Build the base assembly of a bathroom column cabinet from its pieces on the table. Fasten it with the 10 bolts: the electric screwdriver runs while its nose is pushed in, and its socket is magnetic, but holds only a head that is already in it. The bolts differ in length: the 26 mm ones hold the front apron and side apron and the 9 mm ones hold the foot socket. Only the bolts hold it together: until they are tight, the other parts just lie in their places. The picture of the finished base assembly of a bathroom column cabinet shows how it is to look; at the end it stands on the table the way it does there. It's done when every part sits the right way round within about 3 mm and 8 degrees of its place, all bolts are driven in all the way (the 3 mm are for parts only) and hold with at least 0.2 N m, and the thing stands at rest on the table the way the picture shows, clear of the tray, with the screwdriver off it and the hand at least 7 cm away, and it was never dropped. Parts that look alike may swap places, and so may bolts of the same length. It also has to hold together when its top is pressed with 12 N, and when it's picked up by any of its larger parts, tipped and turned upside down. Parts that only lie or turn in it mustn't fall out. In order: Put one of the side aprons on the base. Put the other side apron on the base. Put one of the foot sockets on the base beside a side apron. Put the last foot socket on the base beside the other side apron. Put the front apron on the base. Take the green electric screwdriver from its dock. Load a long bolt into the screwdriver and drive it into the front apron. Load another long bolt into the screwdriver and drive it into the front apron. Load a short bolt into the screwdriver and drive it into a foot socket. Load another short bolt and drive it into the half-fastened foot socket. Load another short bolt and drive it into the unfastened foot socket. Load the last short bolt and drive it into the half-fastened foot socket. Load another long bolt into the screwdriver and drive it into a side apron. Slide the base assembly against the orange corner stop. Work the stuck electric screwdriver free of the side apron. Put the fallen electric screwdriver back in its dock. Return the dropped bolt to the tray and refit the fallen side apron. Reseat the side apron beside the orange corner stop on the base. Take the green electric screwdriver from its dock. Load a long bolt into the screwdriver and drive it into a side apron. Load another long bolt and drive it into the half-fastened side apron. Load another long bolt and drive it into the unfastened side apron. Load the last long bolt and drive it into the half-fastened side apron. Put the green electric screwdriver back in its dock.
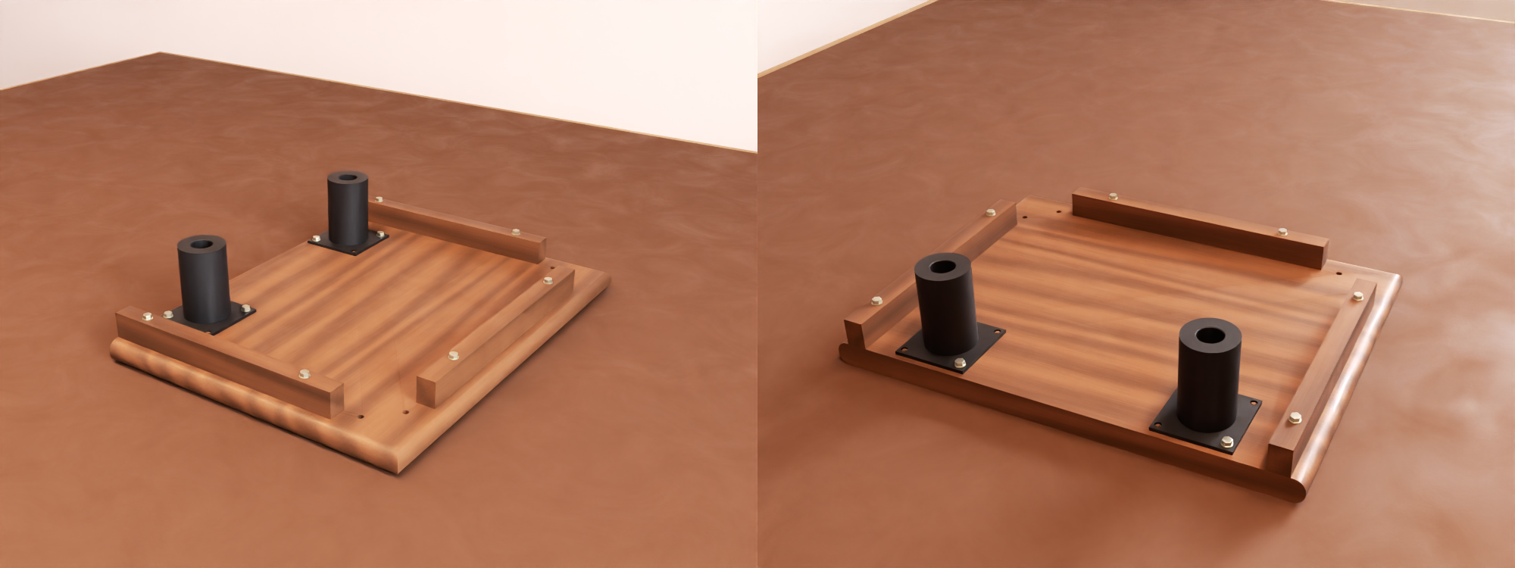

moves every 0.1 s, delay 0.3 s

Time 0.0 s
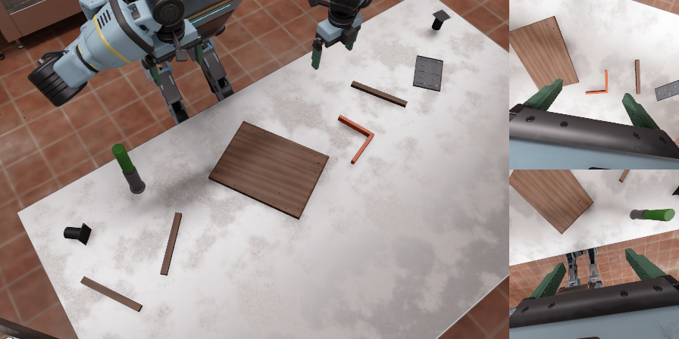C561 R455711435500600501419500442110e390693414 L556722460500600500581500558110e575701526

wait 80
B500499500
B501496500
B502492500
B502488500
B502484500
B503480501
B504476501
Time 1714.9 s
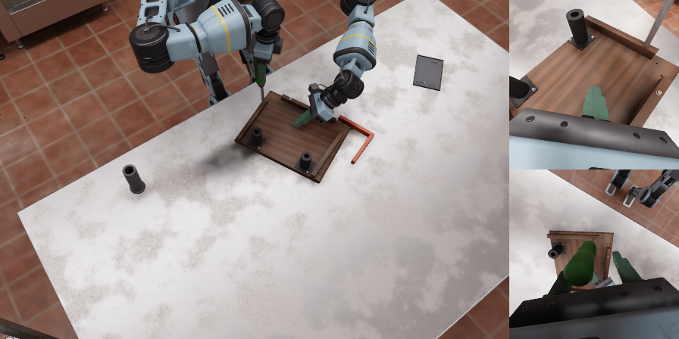C561 R511750474500600501525499597066e440699444 L537794453431569479495525597000e587739539

hold
hold
hold
hold
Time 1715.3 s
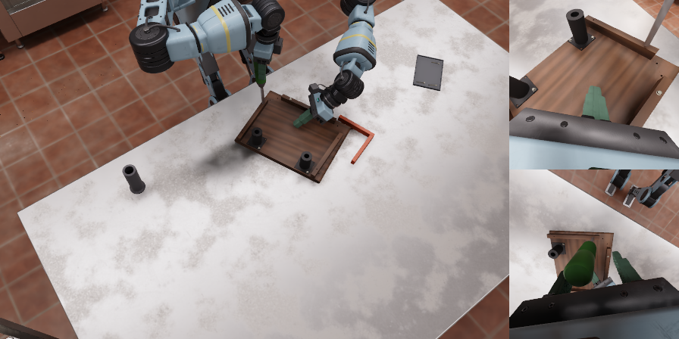C561 R511750474500600501525499597066e440699444 L537794453431569479495525597000e587739539

hold
hold
hold
hold
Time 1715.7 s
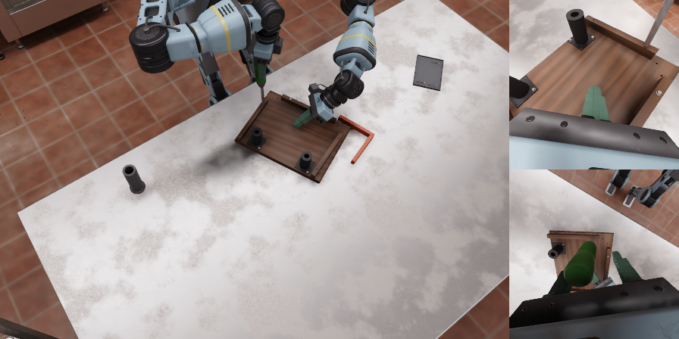C561 R511750474500600501525499597066e440699444 L537794453431569479495525597000e587739539

hold
hold
hold
hold
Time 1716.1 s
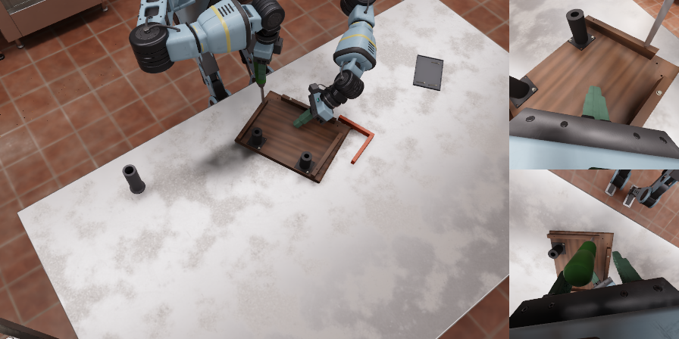C561 R511750474500600501525499597066e440699444 L537794453431569479495525597000e587739539

hold
hold
hold
hold
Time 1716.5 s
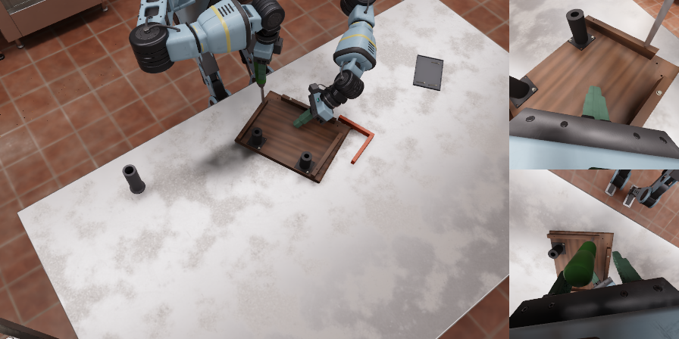C561 R511750474500600501525499597066e440699444 L537794453431569479495525597000e587739539

hold
hold
hold
hold
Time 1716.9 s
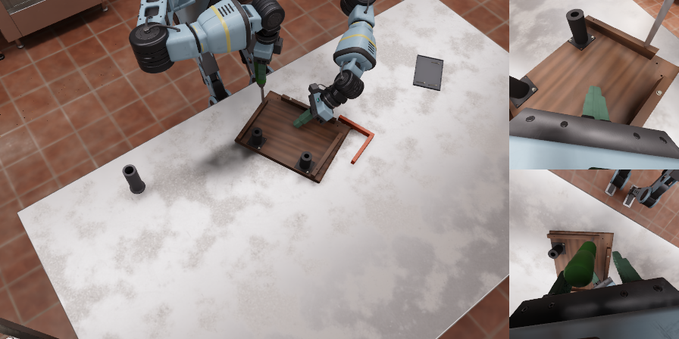C561 R511750474500600501525499597066e440699444 L537794453431569479495525597000e587739539

hold
hold
hold
hold
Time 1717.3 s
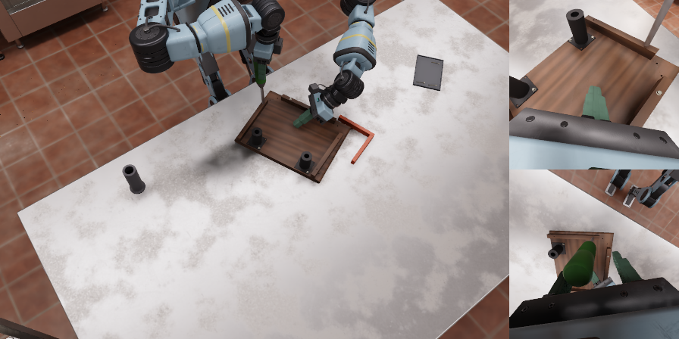C561 R511750474500600501525499597066e440699444 L537794453431569479495525597000e587739539

hold
hold
hold
hold
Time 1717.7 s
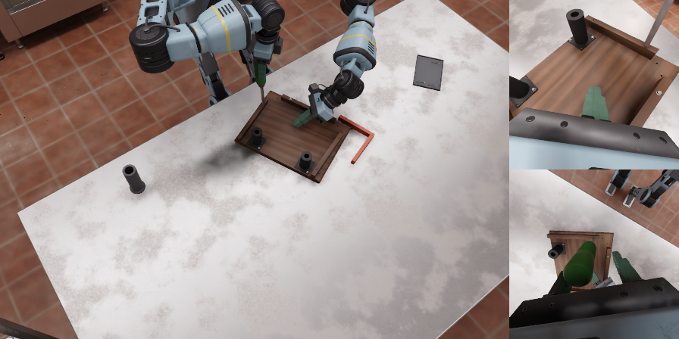C561 R511750474500600501525499597066e440699444 L537794453431569479495525597000e587739539

hold
hold
hold
hold
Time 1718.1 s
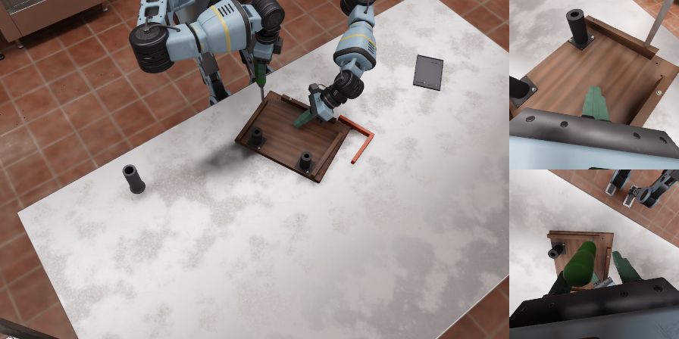C561 R511750474500600501525499597066e440699444 L537794453431569479495525597000e587739539

hold
hold
hold
hold
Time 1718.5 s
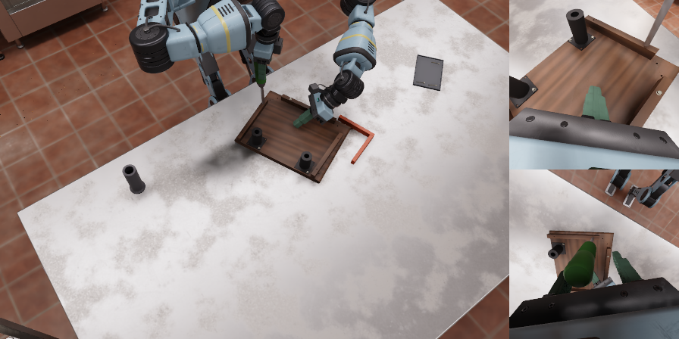C561 R511750474500600501525499597066e440699444 L537794453431569479495525597000e587739539

hold
hold
hold
hold
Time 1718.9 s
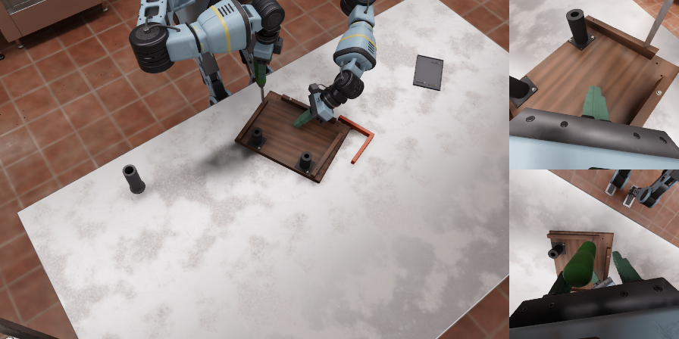C561 R511750474500600501525499597066e440699444 L537794453431569479495525597000e587739539

hold
hold
hold
hold
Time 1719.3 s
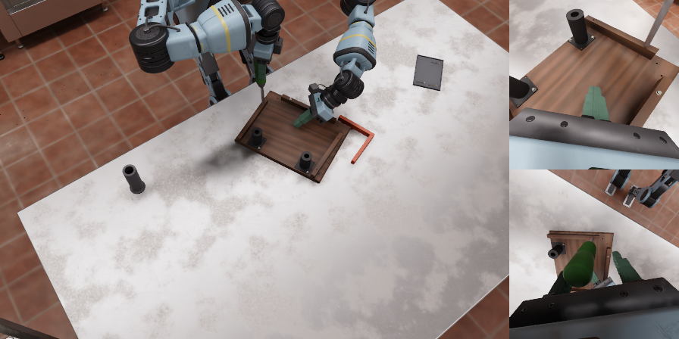C561 R511750474500600501525499597066e440699444 L537794453431569479495525597000e587739539

hold
hold
hold
hold
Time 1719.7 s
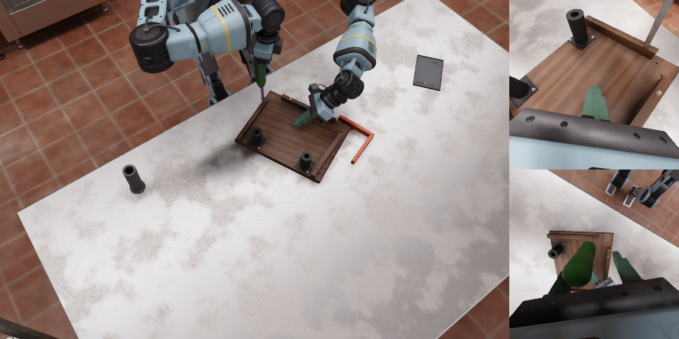C561 R511750474500600501525499597066e440699444 L537794453431569479495525597000e587739539

hold
hold
hold
hold
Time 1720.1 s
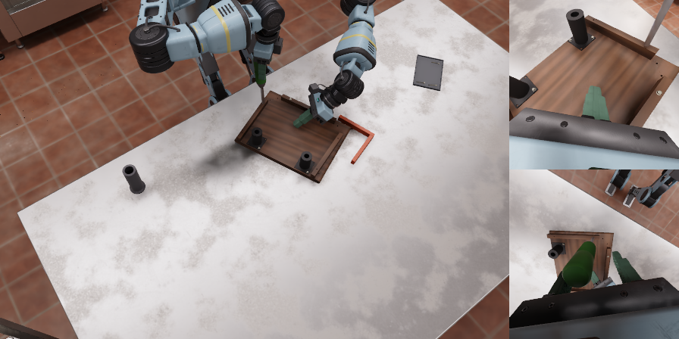C561 R511750474500600501525499597066e440699444 L537794453431569479495525597000e587739539

R500501498500500501470
R493502494
R487503491
R490503493
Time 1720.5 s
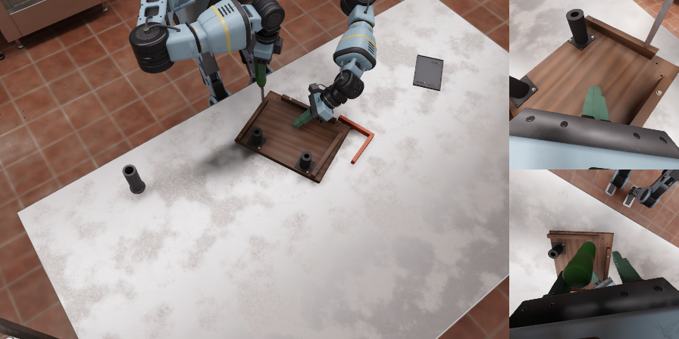C561 R511750474500600501525499597066e440699444 L537794453431569479495525597000e587739539

R497502496500498500500
R501501496500492500500
R502501496500485500500
R502501496500482500500
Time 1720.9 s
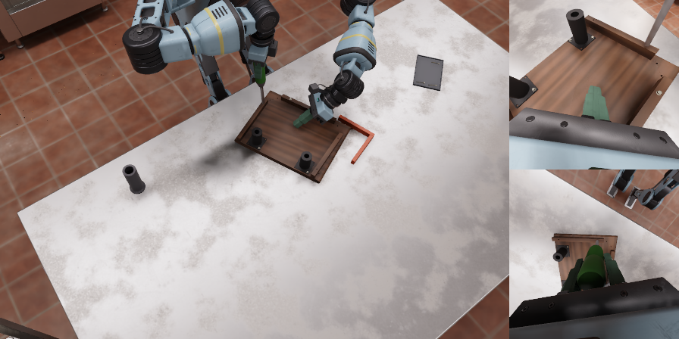C561 R507751472499600501525500597036e435700444 L537794453431569479495525597000e587739539

R502500497500482500500
R502500497500482500500
R502501497500481501500
R503501496500481501500
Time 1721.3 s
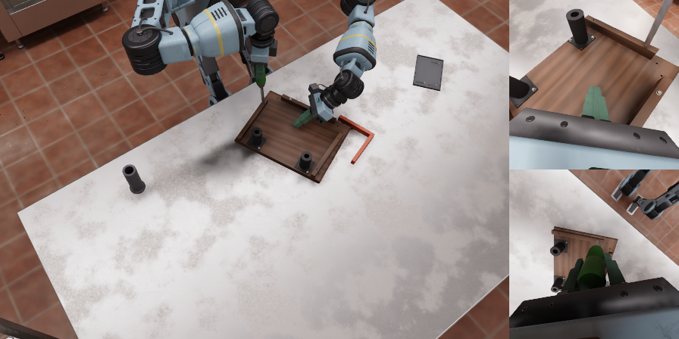C561 R507751471500600501503500600036e435701444 L537794453431569479495525597000e587739539

R503501496500482500500
R503500497501482500500
R503501497500482500500
R503502497500482500500e502499500
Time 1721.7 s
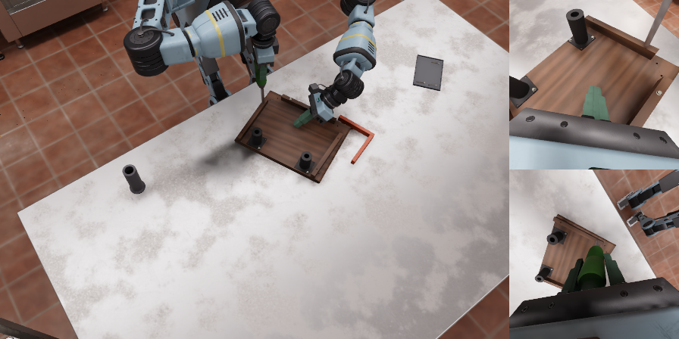C561 R508751470499600500474499597036e436702444 L537794453431569479495525597000e587739538

R503502497500482500500
R504502498500482500500
R504501498500482500500
R503501498500481500500
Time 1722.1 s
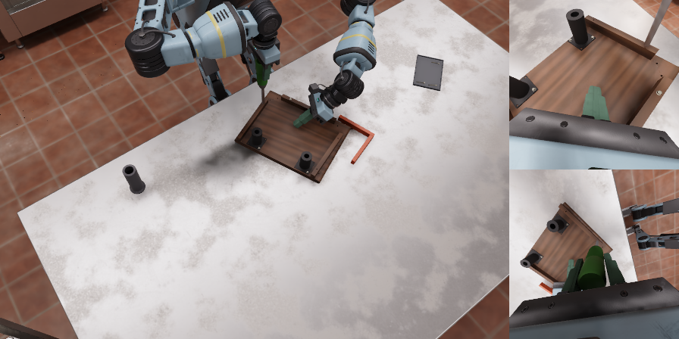C561 R509751470499600501448499586036e437702443 L537794453431569479495525597000e588739539

R504501498500481500500
R504501498500482500500
R503501499500482500500
R503501499500482500500e502499500
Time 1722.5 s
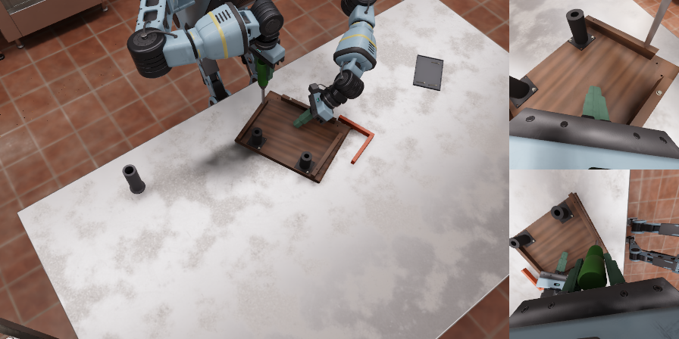C561 R510751470499600501426499567036e438703443 L537794453431569479495525597000e588739539

R503501499500482500500
R503501499500482500500
R503501499501482500500
R503501500501482500500
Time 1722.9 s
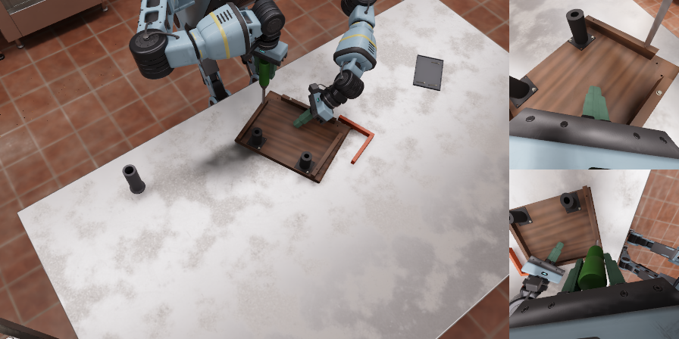C561 R511751470499600500410499544036e439703443 L537794453431569479495525597000e588739539

R503502500500482500500
R503502500500481500500
R503502499500481500500
R503501499500482500500e502498500
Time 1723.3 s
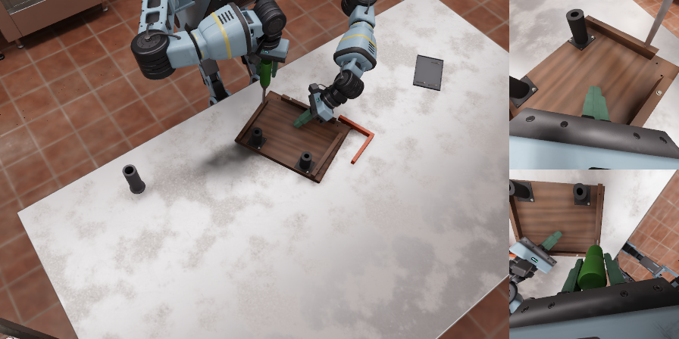C561 R512751470500600501401499517036e440704443 L537794453431569479495525597000e588739539

R504501500500482500500 Le496504500
R504501500500482500500
R503501500500482499500
R502502501500482500500
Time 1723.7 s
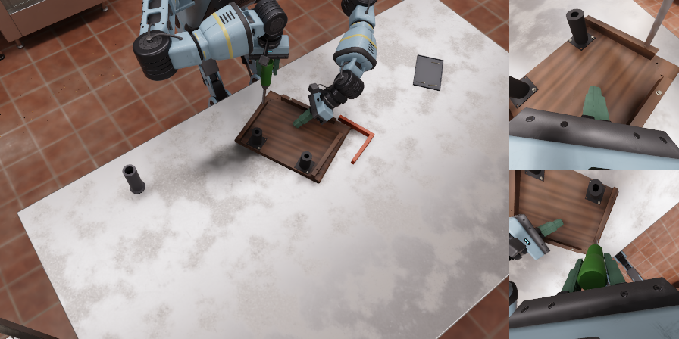C561 R512751471499600501401499488037e442704443 L537794453431569479495525597000e588739539

R503502502500481500500
R504501502501481500500
R504501502501482499500
R504501501500482499500
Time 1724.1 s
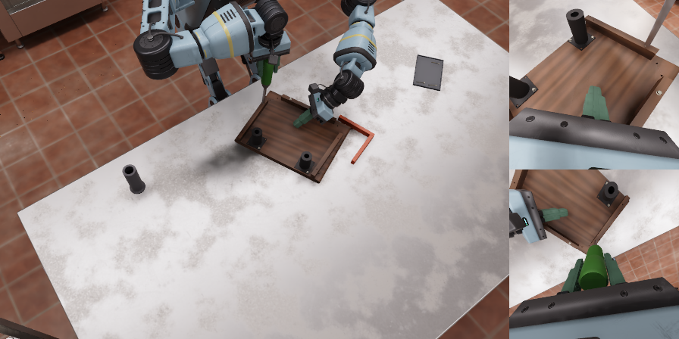C561 R513751472499600500408499461037e442704443 L537794453431569479495525597000e588739539

R504501501500481499500
R503501502501481499500
R503501502501482500500
R503501503501482500500
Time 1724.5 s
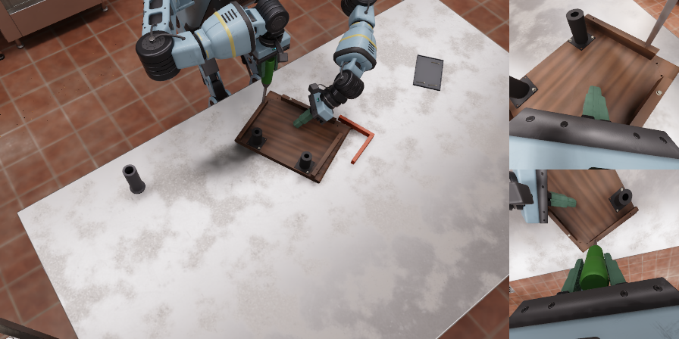C561 R513751472499600500423499437037e443705443 L537794453431569479495525597000e588739539

R503500503501481499500
R502500503501481499500
R502500504501482500500
R502500504500482500500
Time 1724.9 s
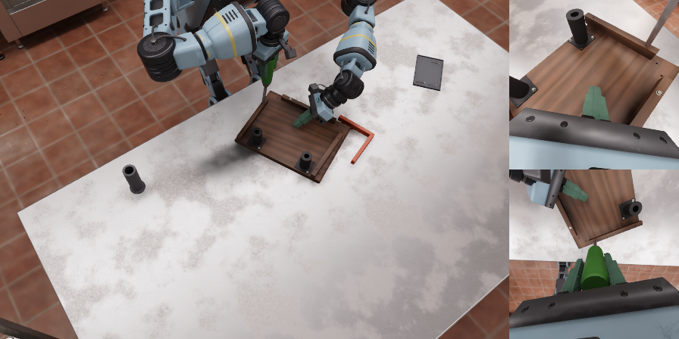C561 R513751473499600500444500417037e444707443 L537794453431569479495525597000e588739539

R502499504500482499500e500498500
R501499504501489499500
R502499503
R502499503500499500500
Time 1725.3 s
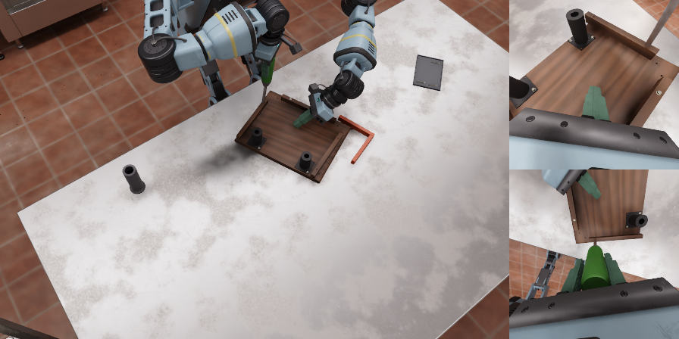C561 R513751474499600501469500405038e444707443 L537794453431569479495525597000e588739539

hold
hold
hold
hold
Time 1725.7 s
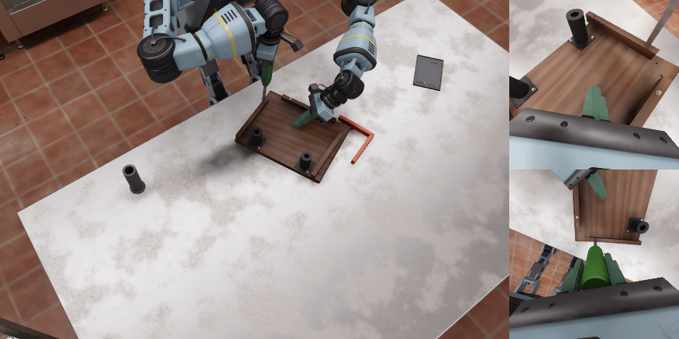C561 R513751474499600501475500403037e443707443 L537794453431569479495524597000e588739539

hold
hold
hold
hold
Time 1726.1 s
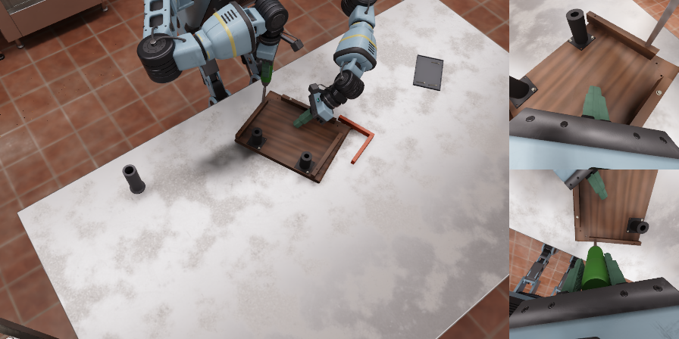C561 R513751474499600501475500403038e443707443 L537794453431569479496524597000e588739539

hold
hold
hold
hold
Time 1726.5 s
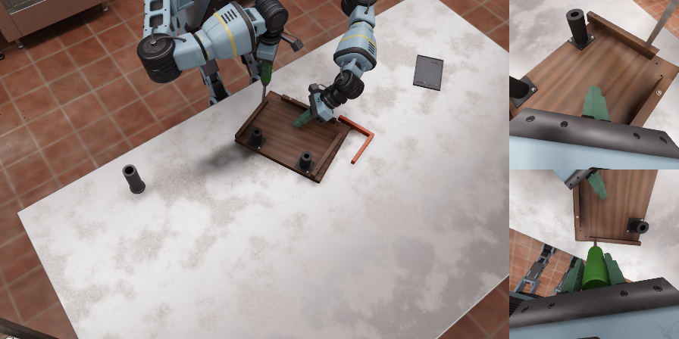C561 R513751474499600501475500403038e443707443 L537794453431569479496524597000e588739539

hold
hold
hold
hold
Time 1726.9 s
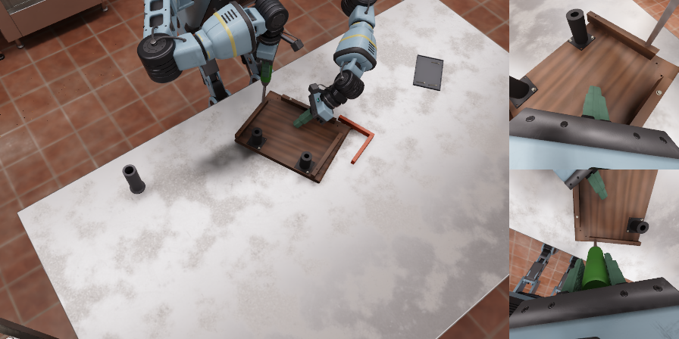C561 R513751474499600500475500403037e443707443 L537794453431569479495524597000e588739539

hold
hold
hold
hold
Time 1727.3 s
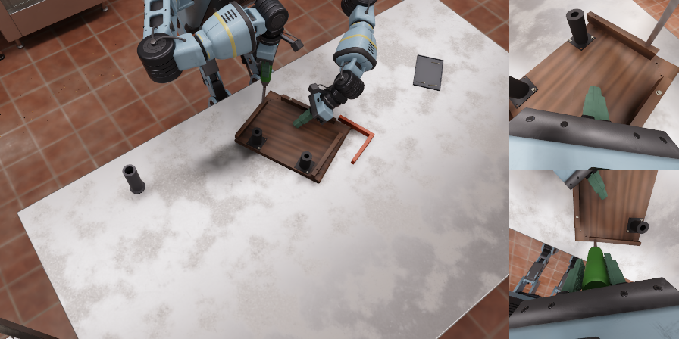C561 R513751474499600500475500403037e443707443 L537794453431569479496524597000e588739539

hold
hold
hold
hold
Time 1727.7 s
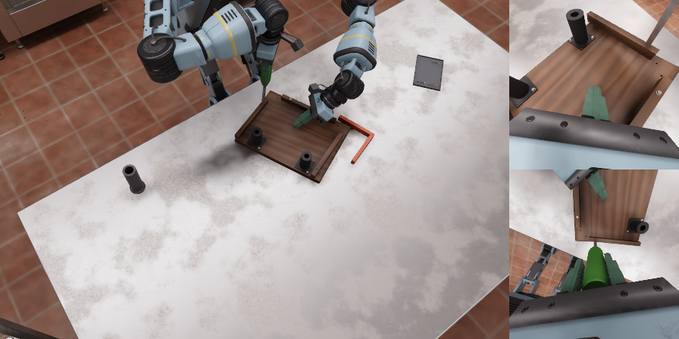C561 R513751474499600500475500403037e443707443 L537794453431569479496524597000e588739539

hold
hold
hold
hold
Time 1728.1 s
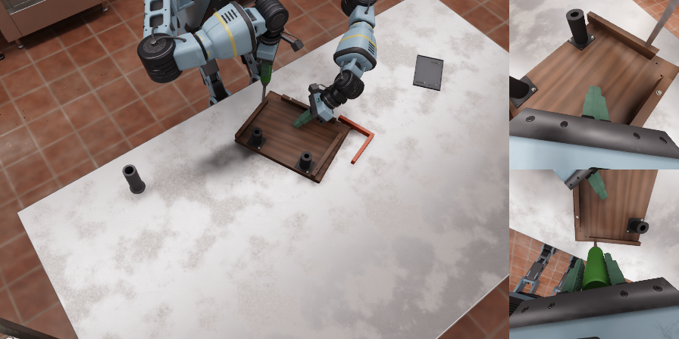C561 R513751474499600500475500403037e444707443 L537794453431569479496524597000e588739539

hold
hold
hold
hold
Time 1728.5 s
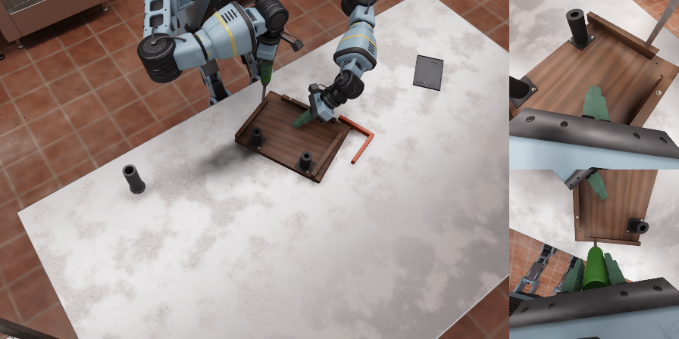C561 R513751474499600500475500403038e443707443 L537794453431569479495524597000e588739539

hold
hold
hold
hold
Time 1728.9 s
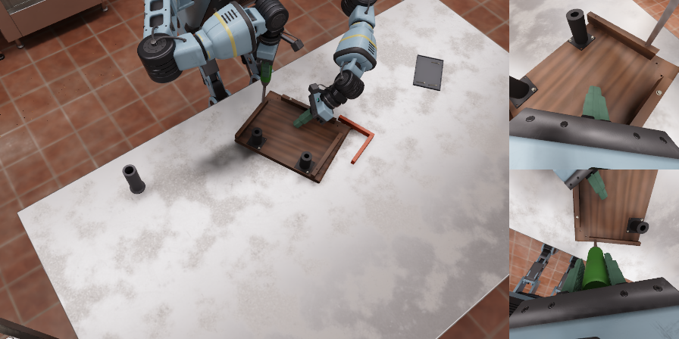C561 R513751474499600500475500403037e444707443 L537794453431569479495524597000e588739539

hold
hold
hold
hold
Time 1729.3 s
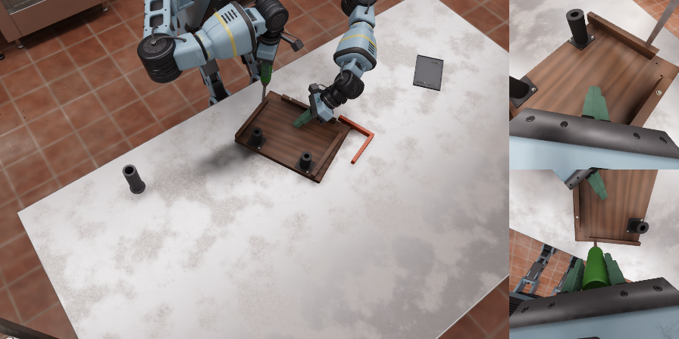C561 R513751474499600500475500403037e444707443 L537794453431569479495524597000e588739539

hold
hold
hold
hold
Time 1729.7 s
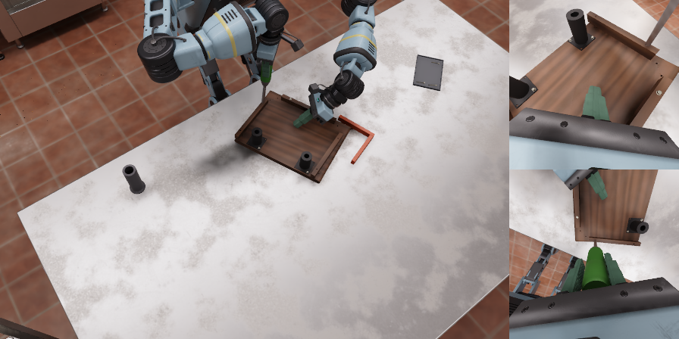C561 R513751474499600500475500403037e444707443 L537794453431569479495524597000e588739539

hold
R502499502501500500529
hold
hold
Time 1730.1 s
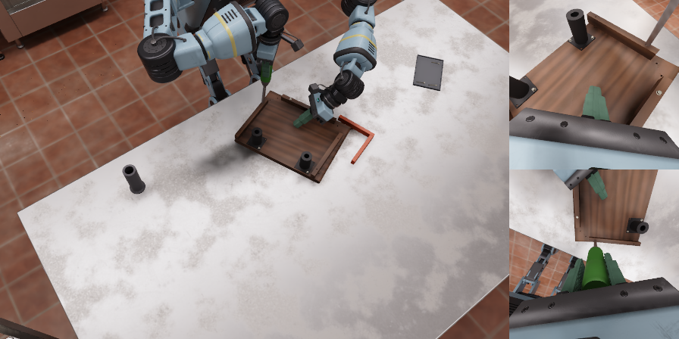C561 R513751474499600500475500403037e444707443 L537794453431569479495524597000e588739539

hold
R500500499500501500500
R500500498500513500500
R500500498500530500500
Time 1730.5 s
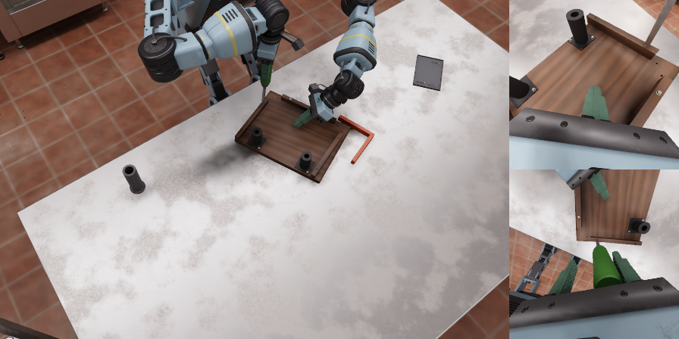C561 R513751475499600501476501403066e444707443 L537794453431569479495525597000e588739539

R500500497500539500500
R500501497500541500500e497495500
R500501497500541500500
R500501497500541500500
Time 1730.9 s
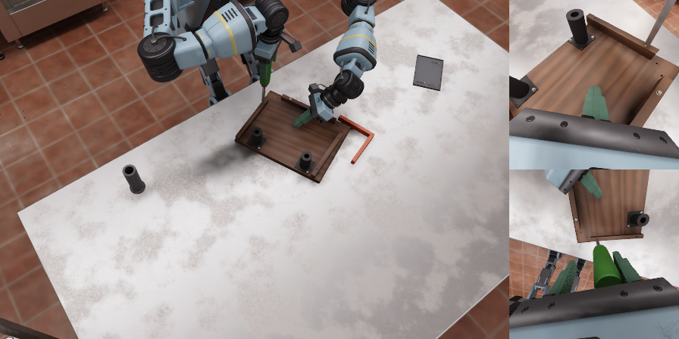C561 R513751475499600501448500415067e443706443 L537794453431569479495525597000e588739539

R501501498500540500500
R501501498500540500500e499495500
R502501498500541500500
R501500498500541500500
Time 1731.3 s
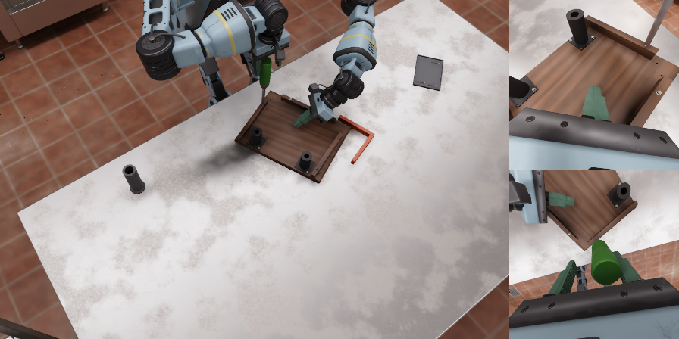C561 R513751474499600500408500462066e443705443 L537794453431569479495525597000e587739539

R501500499501541499500
R501501499501541500500
R500501499500541500500e500494501
R500501499500540500500
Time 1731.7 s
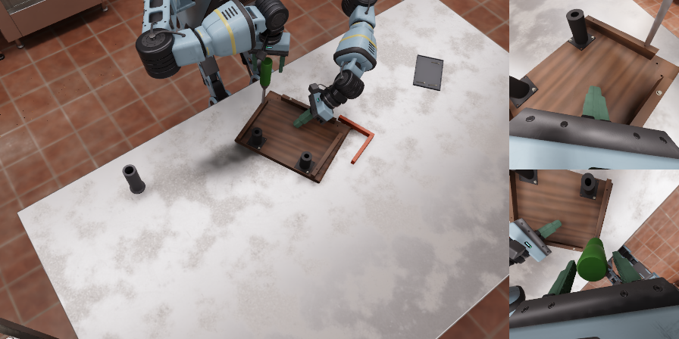C561 R513750474499600500403499523066e443703444 L537794453431569479495525597000e588739539

R500501499500540500500
R501501499500541500500
R502500499500541500500e500494501
R501501498500541500500 Le496503500
